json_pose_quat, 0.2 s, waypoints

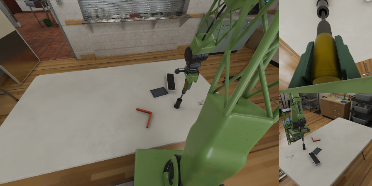R 546 -112 238, 1 -15 -99, 100 3 1, 34. Base. Head 2 48. Camera 19 197 747, 67 2 -74, 3 -100 0
{"arm": {"position": [0.546, -0.112, 0.238], "rotation": [0.057, 0.695, 0.715, -0.048], "gripper": 0.034}, "base": [0.000, 0.000, 0.000], "head": [0.034, 0.836]}

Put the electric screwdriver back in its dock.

{"arm": {"position": [0.548, -0.112, 0.207], "rotation": [0.057, 0.696, 0.715, -0.045], "gripper": 0.026}}
